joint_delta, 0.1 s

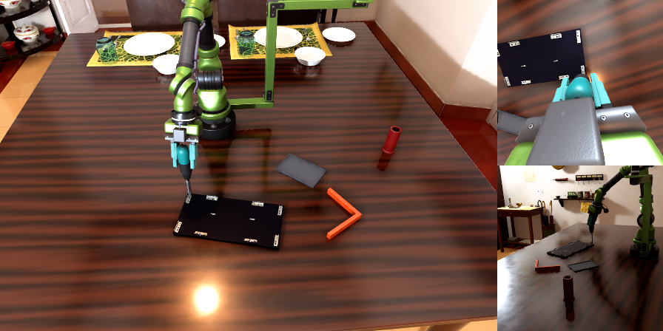R joints 4 1 -9 125 -10 39 -10, 369 -81 161, 34 -8 -94, -22 -98 0, 40. Camera 1111 41 865, -71 6 -70, 9 100 0

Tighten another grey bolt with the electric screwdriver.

R500499500499499502499490
